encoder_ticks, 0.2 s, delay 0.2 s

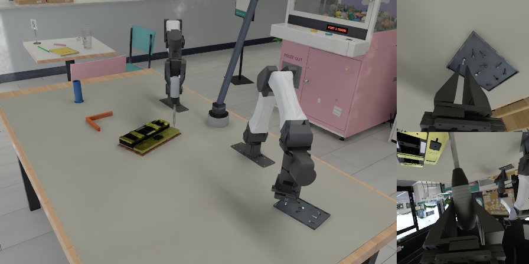R joints 60 -31 126 26 91 -1, 222 -26 206, 45 73 -51, -86 51 -2, 37. L joints -62 23 97 60 90 -28, 194 600 31, 0 0 -100, -56 83 0, 13. Camera 965 1171 723, -52 -72 -45, -82 58 3
2732,1690,3485,2346,3086,2040,37,1338,2315,3151,2726,3070,1725,13

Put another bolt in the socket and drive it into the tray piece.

2734,1704,3485,2345,3086,2041,27,1333,2327,3176,2690,3070,1745,13
